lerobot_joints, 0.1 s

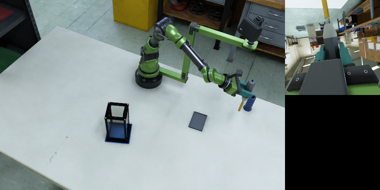R joints -46 23 23 92 58 44 71, 109 573 298, -37 83 -42, -91 -41 0, 37. Camera 1149 536 1326, -58 -29 -76, -46 89 1
{"j1.pos": -46.3, "j2.pos": 23.5, "j3.pos": 23.4, "j4.pos": 92.3, "j5.pos": 57.5, "j6.pos": 44.4, "j7.pos": 71.1, "grip.pos": 39}

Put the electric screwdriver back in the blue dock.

{"j1.pos": -52.7, "j2.pos": 25.3, "j3.pos": 22.5, "j4.pos": 89.9, "j5.pos": 56.6, "j6.pos": 44.3, "j7.pos": 72.1, "grip.pos": 28}
